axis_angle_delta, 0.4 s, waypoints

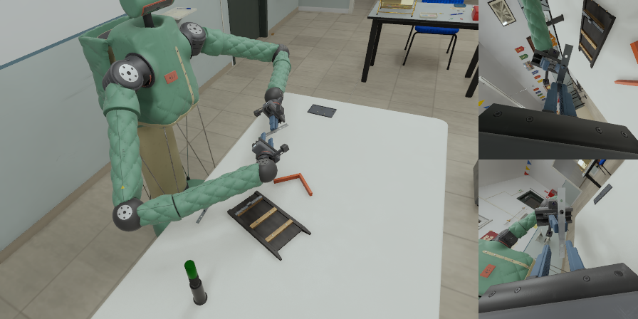R 639 -86 238, -38 92 -4, 67 24 -70, 30. L 645 -28 249, 38 -91 -18, 47 35 -81, 7. Camera 1071 -1027 1011, -40 65 -65, 88 46 -8

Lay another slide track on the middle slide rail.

right position: -3.9 -7.6 -4.0; rotation: -0.77 -0.63 0.08 23.7; gripper: 2.4
left position: 2.0 -8.0 -4.0; rotation: 0.39 0.88 0.26 31.7; gripper: 0.0
